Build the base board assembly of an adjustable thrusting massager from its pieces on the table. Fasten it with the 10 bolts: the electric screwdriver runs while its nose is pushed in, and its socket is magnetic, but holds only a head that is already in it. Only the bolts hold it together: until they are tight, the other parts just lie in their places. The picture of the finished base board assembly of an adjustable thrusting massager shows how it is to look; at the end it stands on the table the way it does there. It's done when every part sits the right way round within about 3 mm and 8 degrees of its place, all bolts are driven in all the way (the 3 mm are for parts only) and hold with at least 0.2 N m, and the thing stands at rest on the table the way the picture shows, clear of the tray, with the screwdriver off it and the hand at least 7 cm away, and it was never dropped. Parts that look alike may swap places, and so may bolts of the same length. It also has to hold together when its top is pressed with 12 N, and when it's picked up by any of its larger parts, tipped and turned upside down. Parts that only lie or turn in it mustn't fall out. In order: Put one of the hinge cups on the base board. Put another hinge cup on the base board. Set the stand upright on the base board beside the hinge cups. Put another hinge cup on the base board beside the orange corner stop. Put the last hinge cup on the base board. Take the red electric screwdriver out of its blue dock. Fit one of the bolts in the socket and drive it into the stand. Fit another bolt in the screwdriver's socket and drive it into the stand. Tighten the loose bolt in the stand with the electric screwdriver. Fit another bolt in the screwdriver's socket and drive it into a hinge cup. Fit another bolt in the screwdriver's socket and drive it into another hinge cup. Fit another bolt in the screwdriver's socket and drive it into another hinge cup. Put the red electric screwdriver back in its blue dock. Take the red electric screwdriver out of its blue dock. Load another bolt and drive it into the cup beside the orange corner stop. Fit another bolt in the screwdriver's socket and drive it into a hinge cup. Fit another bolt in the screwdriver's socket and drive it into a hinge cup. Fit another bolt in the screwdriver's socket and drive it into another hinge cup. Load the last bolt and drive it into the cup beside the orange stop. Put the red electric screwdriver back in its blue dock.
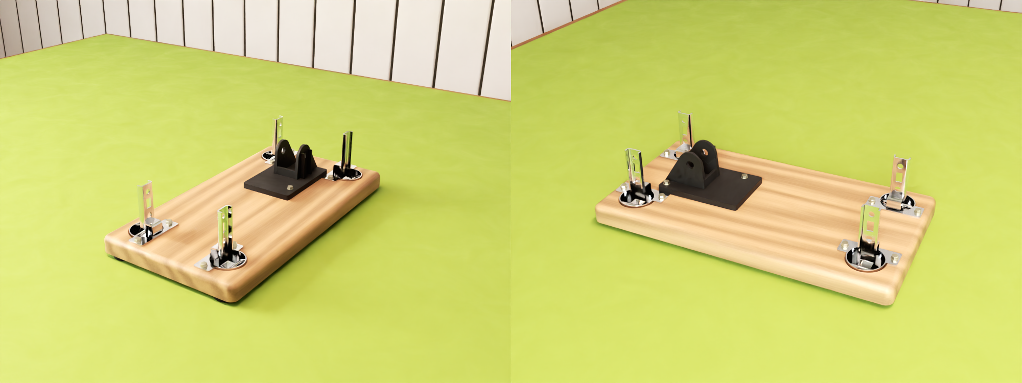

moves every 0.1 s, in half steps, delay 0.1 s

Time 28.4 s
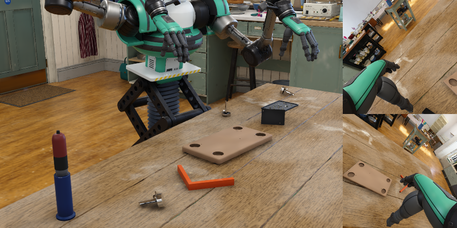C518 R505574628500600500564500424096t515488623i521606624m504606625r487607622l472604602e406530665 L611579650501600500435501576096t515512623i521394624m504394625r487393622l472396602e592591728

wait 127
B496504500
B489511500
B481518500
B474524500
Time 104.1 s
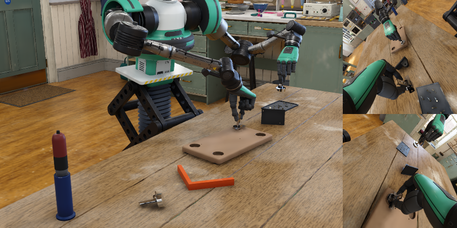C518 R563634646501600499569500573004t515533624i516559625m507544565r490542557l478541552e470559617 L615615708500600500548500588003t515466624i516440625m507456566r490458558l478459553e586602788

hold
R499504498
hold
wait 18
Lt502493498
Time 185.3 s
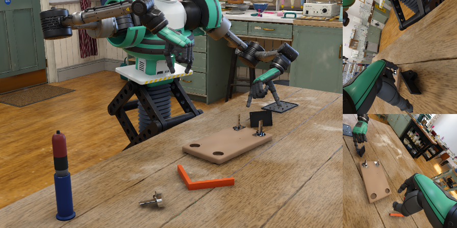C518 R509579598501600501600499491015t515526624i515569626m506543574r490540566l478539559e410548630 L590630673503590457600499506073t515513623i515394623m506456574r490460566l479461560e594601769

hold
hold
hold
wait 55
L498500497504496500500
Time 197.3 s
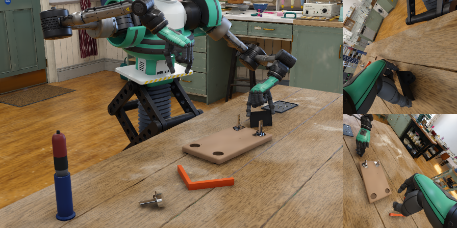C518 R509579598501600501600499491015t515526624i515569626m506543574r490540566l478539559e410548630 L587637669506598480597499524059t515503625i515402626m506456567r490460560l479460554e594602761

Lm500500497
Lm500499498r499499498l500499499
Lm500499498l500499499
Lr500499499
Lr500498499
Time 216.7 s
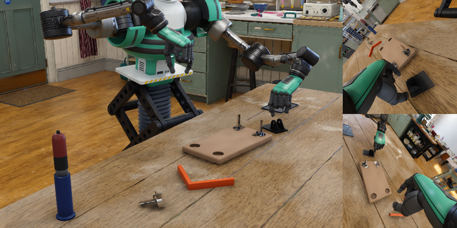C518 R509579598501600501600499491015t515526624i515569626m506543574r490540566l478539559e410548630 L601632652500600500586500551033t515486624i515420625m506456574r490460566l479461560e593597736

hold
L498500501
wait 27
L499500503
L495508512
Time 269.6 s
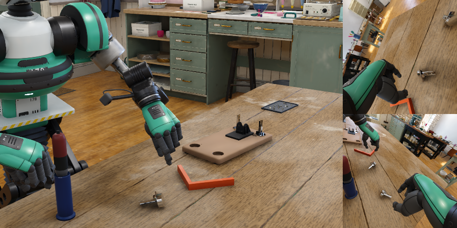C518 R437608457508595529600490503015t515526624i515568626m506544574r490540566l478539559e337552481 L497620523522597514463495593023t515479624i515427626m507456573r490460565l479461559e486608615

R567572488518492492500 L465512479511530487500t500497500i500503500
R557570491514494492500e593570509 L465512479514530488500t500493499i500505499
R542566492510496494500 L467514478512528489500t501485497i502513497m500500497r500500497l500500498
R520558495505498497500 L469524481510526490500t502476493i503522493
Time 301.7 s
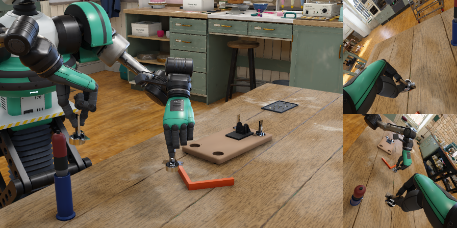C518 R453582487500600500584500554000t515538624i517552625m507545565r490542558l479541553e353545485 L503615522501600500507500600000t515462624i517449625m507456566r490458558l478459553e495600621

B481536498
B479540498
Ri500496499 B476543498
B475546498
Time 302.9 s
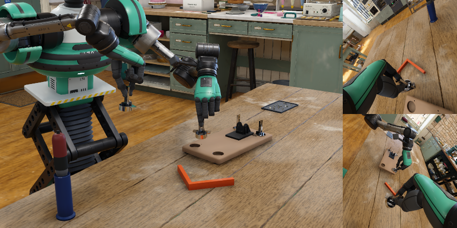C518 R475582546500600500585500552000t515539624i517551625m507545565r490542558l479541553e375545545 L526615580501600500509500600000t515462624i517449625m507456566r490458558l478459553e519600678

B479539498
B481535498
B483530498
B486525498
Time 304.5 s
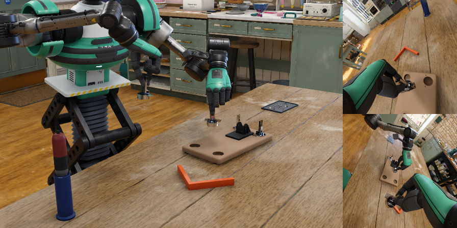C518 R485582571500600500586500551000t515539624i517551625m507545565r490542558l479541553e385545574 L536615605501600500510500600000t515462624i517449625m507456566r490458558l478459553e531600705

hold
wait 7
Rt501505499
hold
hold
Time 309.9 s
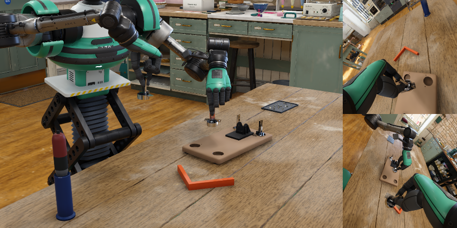C518 R484582571500600500586500551000t515538624i517551625m507545565r490542558l479541553e385545573 L536615604501600500510500600000t515462624i517449625m507456566r490458558l478459553e531600705

L502500495500490500500
L503500489500482500500
L504502486500474500500
L503502485500468500500
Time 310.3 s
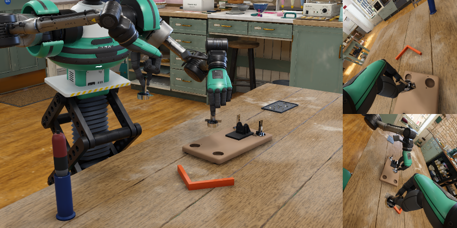C518 R485582571500600500586500551000t515538624i517551625m507545565r490542558l479541553e385545573 L536615603501600500501500600000t515462624i517449625m507456566r490458558l478459553e531600704

L502502483500466500500
L503500480499464498500
L503502480499464498500
L504502482500464500500
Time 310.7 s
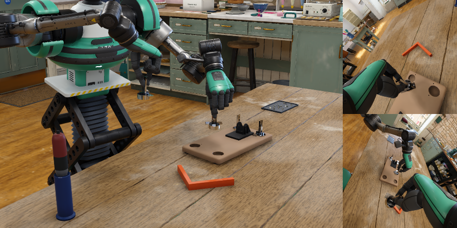C518 R485582571500600500586500551000t515538624i517551625m507545565r490542558l479541553e385545573 L537616599501600500475500597000t515462624i517449625m507456566r490458558l478459553e529602700

L504500482500464500500
L505500481499464498500
L504502482499464498500
L504502482500464500500
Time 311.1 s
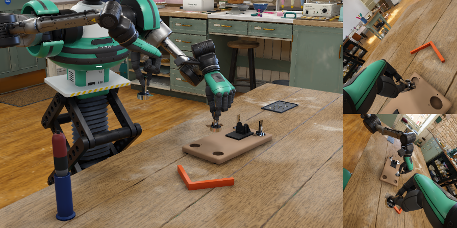C518 R485582571500600500586500551000t515538624i517551625m507545565r490542558l479541553e385545573 L538617595501600500451501587000t515462624i517449625m507456566r490458558l478459553e526602695

L504502482500464500500
L504502482500464500500
L504506482500464500500
L504514482499466498500
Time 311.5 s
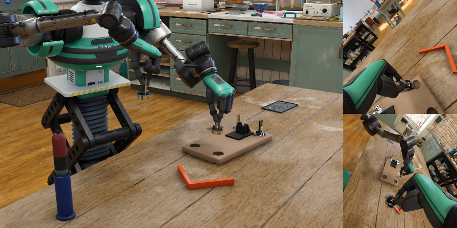C518 R484582571500600500586500551000t515538624i517551625m507545565r490542558l479541553e385545573 L539617591500600500429500571000t515462624i517449625m507456566r490458558l478459553e523603688

L501534486499474498500
L500548491502482499500
L500550496
L500538500
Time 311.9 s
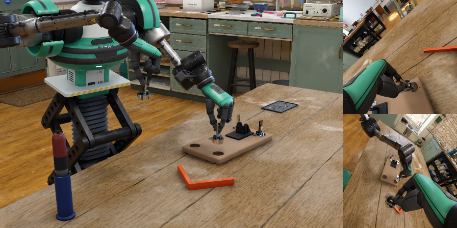C518 R484582571500600500586500551000t515538624i517551625m507545565r490542558l479541553e385545573 L539625588501600500418500557000t515462624i517449625m507456566r490458558l478459553e519604684

L498522501
hold
L500498500
hold
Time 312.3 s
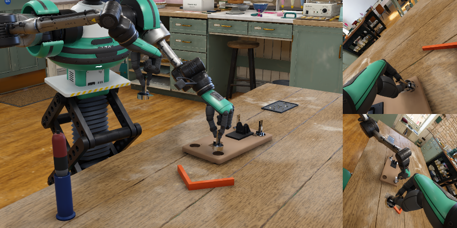C518 R485582571500600500586500551000t515538624i517551625m507545565r490542558l479541553e385545573 L539629588501600500418501557000t515462624i517449625m507456566r490458558l478459553e518605685

hold
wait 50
L501500502
L499506503498502501500
L499512503498504501500
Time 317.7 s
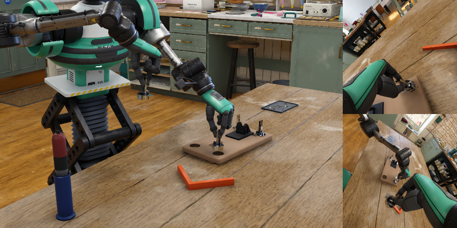C518 R484582571500600500586500551000t515538624i517551625m507545565r490542558l479541553e385545573 L539629588501600500418501558000t515462624i517449625m507456566r490458558l478459553e518605685

L499514503500506500500
L499512503
L498508501500502500500
L498502501
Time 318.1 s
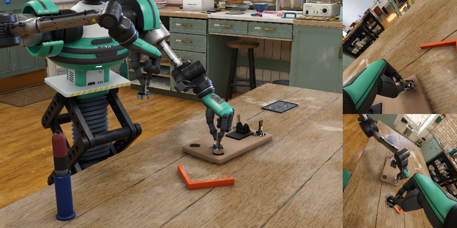C518 R485582571500600500586500551000t515538624i517551625m507545565r490542558l479541553e385545573 L539632589501600500420501560000t515462624i517449625m507456566r490458558l478459553e518606687

hold
hold
L500498500
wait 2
L500500500
L500502500t502495499
L498506501
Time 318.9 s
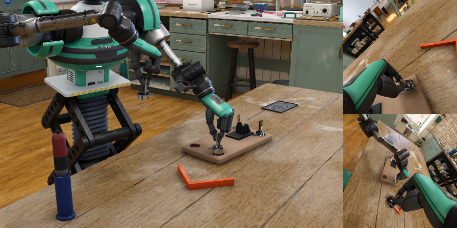C518 R484582571500600500586500551000t515538624i517551625m507545565r490542558l479541553e385545573 L539632589501600500420501560000t515462624i517449625m507456566r490458558l478459553e518606687

L498506501
L500506500t501495498
L500504500
L498498501
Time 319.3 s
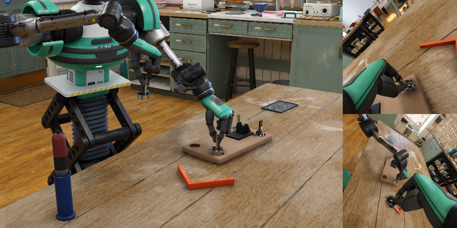C518 R484582571500600500586500551000t515538624i517551625m507545565r490542558l479541553e385545573 L539633589501600500420501560000t516462624i517449625m507456566r490458558l478459553e517607687

hold
hold
hold
hold
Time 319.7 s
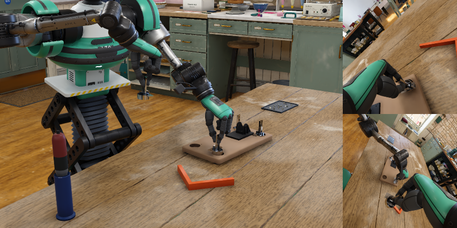C518 R485582571500600500586500551000t515538624i517551625m507545565r490542558l479541553e385545573 L539633589501600500420501560000t516462624i517449625m507456566r490458558l478459553e517607687

hold
hold
hold
L503498501
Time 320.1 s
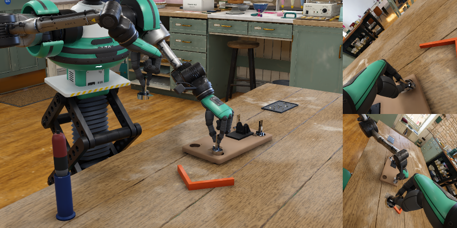C518 R484582571500600500586500551000t515538624i517551625m507545565r490542558l479541553e385545573 L539633589501600500420501560000t516462624i517449625m507456566r490458558l478459553e517607687

L505498497
Rt502505499 L507500496
L506500494
L505500497
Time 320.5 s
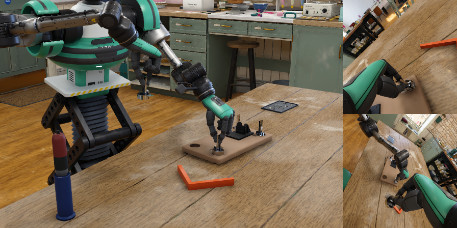C518 R484582571500600500586500551000t516538624i517551625m507545565r490542558l479541553e385545573 L540633588501600500420501560000t516462624i517449625m507456566r490458558l478459553e518606687

Rt501506498 Li500504499
L499502503
L496504505
Rt501505498 L494504506i501505498
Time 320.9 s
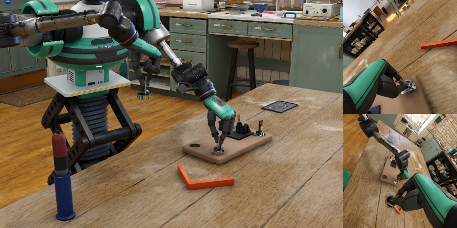C518 R484582571500600500586500551000t516538624i517551625m507545565r490542558l479541553e385545573 L540634588501600500420501560000t516462624i517449625m507456566r490458558l478459553e518606686

L494504506t500495499
L493504504
L495506503
L497506502
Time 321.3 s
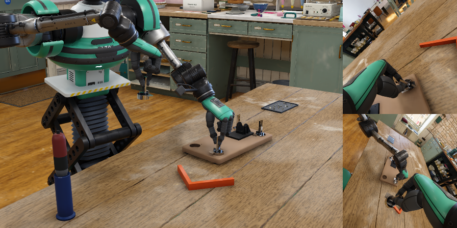C518 R484582571500600500586500551000t516538624i517551625m507545565r490542558l479541553e385545573 L539635589501600500420501560000t515462624i517449625m507456566r490458558l478459553e517607687

L498508501
L498508501
hold
hold
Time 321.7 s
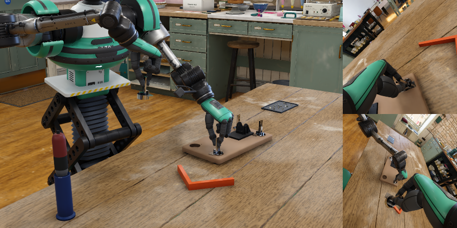C518 R484582571500600500586500551000t516538624i517551625m507545565r490542558l479541553e385545573 L539636589501600500420501560000t515461624i517449625m507456566r490458558l478459553e517608688

hold
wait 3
Rt500505499
hold
hold
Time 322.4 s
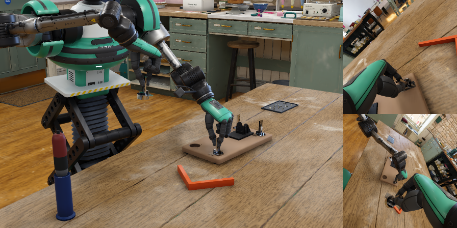C518 R484582571500600500586500551000t516538624i517551625m507545565r490542558l479541553e385545573 L538636589501600499420501560000t515461624i517449625m507456566r490458558l478459553e517608688

Rt501506498i501494498
hold
hold
hold
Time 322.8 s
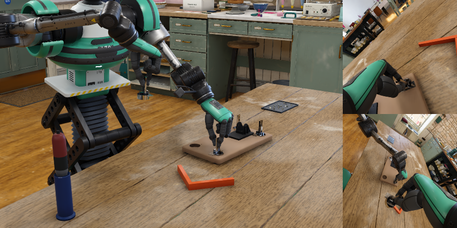C518 R484582571500600500586500551000t516538624i517551625m507545565r490542558l479541553e385545573 L538636589501600499420501560000t515461624i517449625m507456566r490458558l478459553e517608688

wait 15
Lt500496499
Lt500498499i500502499
Lt500501500i500499500
Li500499500
Lt500502500i500499500
Lt500503500i500498500
Lt500504500i499496500
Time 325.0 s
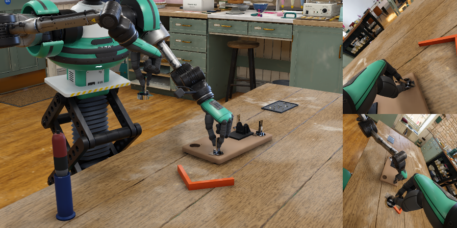C518 R484582571500600500586500551000t516538624i517551625m507545565r490542558l479541553e385545573 L538637589501600500420501560000t515462624i517447625m507456566r490458558l478459553e517608688

Lt500510501i498487500m500500502r500500502l500501502
Rt500505498 Lt500510501i498484500m500500506r500501505l500501504
Lt500507500i499490500m500502505r500502506l500501505
Lm500501505r500501505l500501504
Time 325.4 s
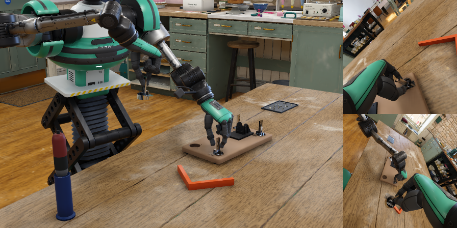C518 R484582571500600500586500551000t516539624i517549625m507545565r490542558l479541553e385545573 L538637589501600500420501560011t515471625i515435625m507456568r490458560l478460555e517608688

Lm500500502
L500498500m500500502
L500486500r500500501l500500501
L500468500
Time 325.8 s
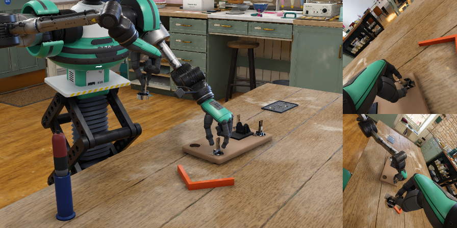C518 R484582571500600500586500551000t515539623i517549625m507545565r490542558l479541553e385545573 L539637589501600500420501560015t515474624i515431625m507457573r490459565l478461559e517608688

L500450500
L500440500
L502434499
L502434499
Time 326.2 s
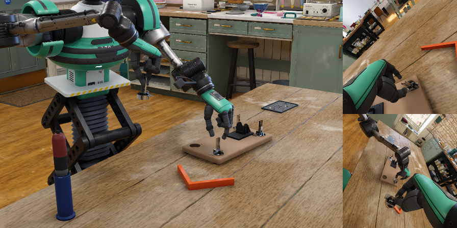C518 R484582571500600500586500551000t515539623i517549625m507545565r490542558l479541553e385545573 L539627589501600499420501560015t515474624i515431625m507457574r490459566l478461559e518606686

L502442499
L500456500
L500474500
L500488500
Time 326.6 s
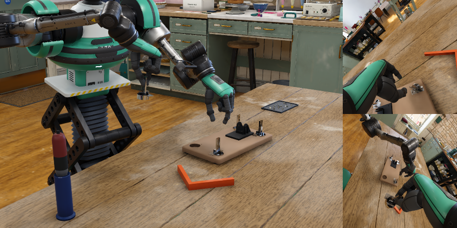C518 R484582571500600500586500551000t515539623i517549625m507545565r490542558l479541553e385545573 L539616589501600500420501560015t515474624i515431625m507457574r490459566l478461559e520602682

hold
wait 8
Rt501504499
hold
hold
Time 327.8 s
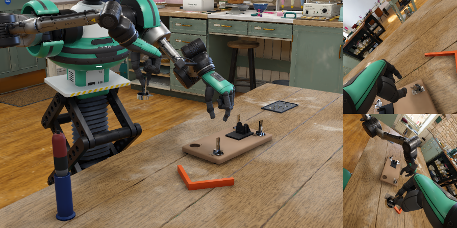C518 R484582571500600500586500551000t515539623i517549625m507545565r490542558l479541553e385545573 L539614589501600500420501560015t515474624i515431625m507457574r490459566l478461559e520601682

Rt501505499
hold
hold
hold
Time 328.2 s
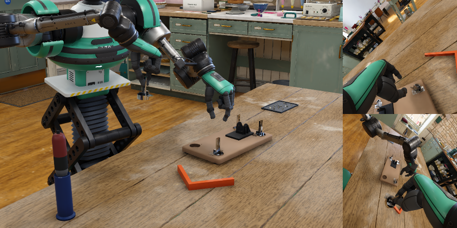C518 R484582571500600500586500551000t516540624i517549625m507545565r490542558l479541553e385545573 L539614589501600500420501560015t515474624i515431625m507457574r490459566l478461559e520601682

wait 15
R505502504500504500500 L499488503500502500500
R510510510500512500500 L502470508500504500500
R520520519500522500500 L513458527500512500500
R527528528500530500500 L526456554500524500500e537494548
R535530533500534500500 L535460577500532500500
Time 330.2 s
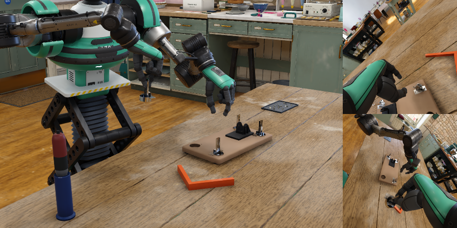C518 R487584572500600500590500544000t516540624i517549625m507545565r490542558l479541553e385546573 L540609591501600500423501564015t515474624i515431625m507457574r490459566l478461559e522600683

R537532537499536498500 L539460586500536500500
R536532535499538498500 L538460587500538500500
R536534530499538498500 L537460585501538502500
R537534529500538500500e531482503 L535462586501538502500
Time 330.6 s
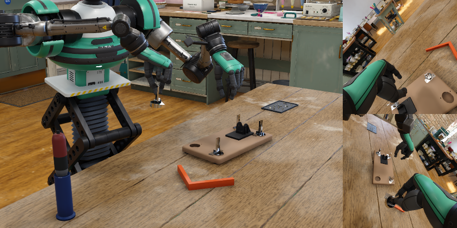C518 R494591580500600500598500519000t516540624i517549625m507545565r490542558l479541553e387545574 L548601608501600499441501581015t515474624i515431625m507457574r490459566l478461559e530600699

R537532532500536500500 L537462585501538502500
R538532534499536498500 L537460585501538502500
R536534535500538500500 L537462585501538502500
R535534533500538500500 L537462585500538500500
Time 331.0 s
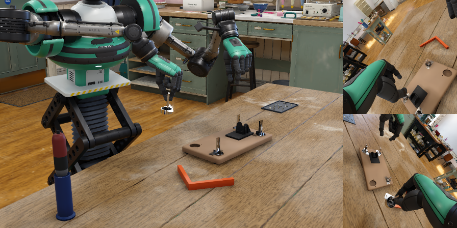C518 R502599586500600500600500492000t516540624i517549625m507545565r490542558l479541553e395542574 L555593626501600499465501594015t515474624i515431625m507457574r490459566l478461559e534597713

R534534531500538500500 L537462585500536500500
R534534531499538498500e558498513 L538462584501536502500e516468548
R533532530499538498500 L539464581501536502500e519456554
R534530531500538500500 L535468570501532502500e517450555
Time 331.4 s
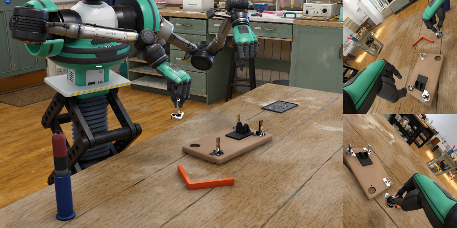C518 R509606593500600500594500465000t516540624i517549625m507545565r490542558l479541553e406541576 L563585643501600499491501600015t515474624i515431625m507457574r490459566l478461559e537592725

R535532533500538500500 L525474552501524502500
R535534533500538500500 L514482533500514500500e506476519
R536538530500538500500 L505492513
R530546524500532500500
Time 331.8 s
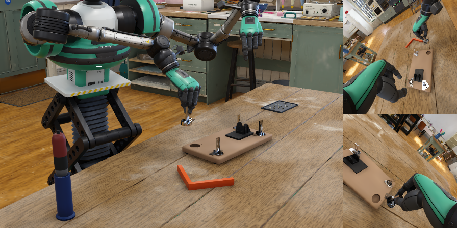C518 R517613600500600501580500441000t516540624i517549625m507545565r490542558l479541553e420544581 L568579655500600499510501600015t515474624i515431625m507457574r490459566l478461559e539584733

R522558518497522499500 L500500500
R511562512497512499500e531530519
R503554505
R499534503
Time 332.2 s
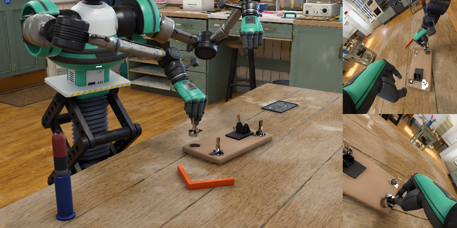C518 R522625604500600500569500428000t516540624i517549625m507545565r490542558l479541553e431550587 L569579655500600500510500600015t515474624i515431625m507457574r490459566l478461559e539584733

R498516501
hold
hold
hold
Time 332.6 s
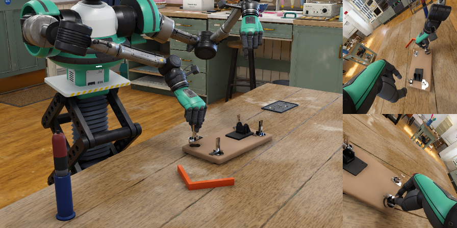C518 R522630604500600499569500427000t516540624i517549625m507545565r490542558l479541553e432553587 L568579655500600500510500600015t515474624i515431625m507457574r490459566l478461559e539584733

hold
hold
hold
hold
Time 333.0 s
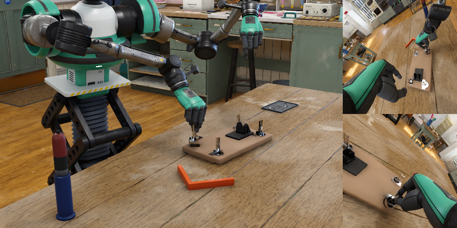C518 R522630604500600500569500427000t516540624i517549625m507545565r490542558l479541553e432553587 L568579655500600500510500600015t515474624i515431625m507457574r490459566l478461559e539584733

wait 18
Ri500496499
hold
Rt501505498
Rt501506498i501494498
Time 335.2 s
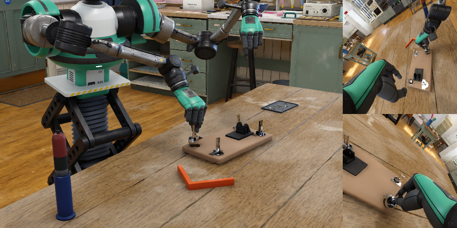C518 R522630604500600500569500427000t516540624i517550625m507545565r490542558l479541553e432553587 L568579655500600500510500600015t515474624i515431625m507457574r490459566l478461559e539584733

Rt501507498
hold
hold
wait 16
Rt500507498
